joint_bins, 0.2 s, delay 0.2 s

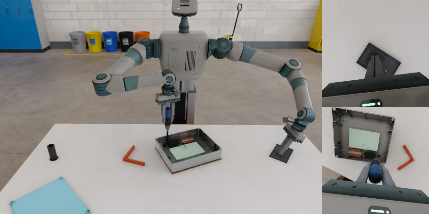R joints 75 31 -85 133 -102 97 77, 414 -98 200, 0 0 -100, 40 -92 0, 37. L joints 40 75 -68 83 102 -60 -90, 470 557 18, 1 -33 -95, -100 -5 0, 1. Torso joints 772. Base. Camera 1604 -110 896, -89 -2 -46, -2 100 -1

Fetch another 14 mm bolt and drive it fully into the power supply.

130 128 130 129 131 129 129 0 129 131 129 132 129 127 134 8 128 128 128 128
